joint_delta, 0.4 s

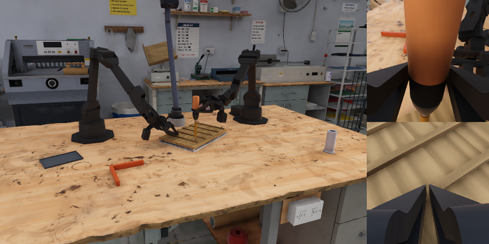R joints 47 12 128 87 31 -120, 271 -92 803, -2 74 -67, 100 2 0, 3. L joints 48 19 102 103 36 61, 358 -29 936, 10 -95 -30, -100 -10 -1, 30. Camera 1417 -471 1230, -90 33 -29, 34 94 1

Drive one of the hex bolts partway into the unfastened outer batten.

L494511497485523505490
